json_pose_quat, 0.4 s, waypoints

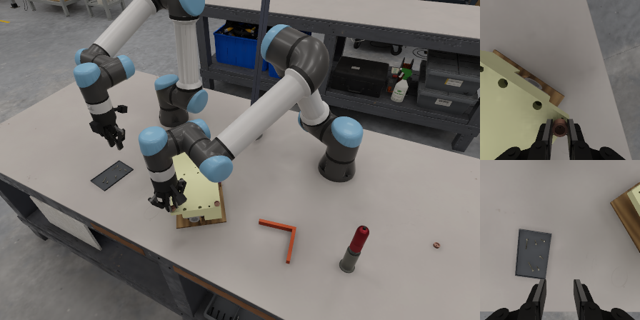R 490 -332 202, 1 0 -100, 0 100 0, 34. L 590 -14 129, 0 0 -100, 94 -34 0, 18. Camera 1020 484 911, -63 -35 -69, -46 89 -2
{"right": {"position": [0.490, -0.332, 0.202], "rotation": [0.003, -0.002, 1.000, 0.001], "gripper": 0.034}, "left": {"position": [0.590, -0.014, 0.129], "rotation": [0.001, 0.818, 0.575, 0.001], "gripper": 0.018}}

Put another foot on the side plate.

{"left": {"position": [0.590, -0.014, 0.124], "gripper": 0.012}}
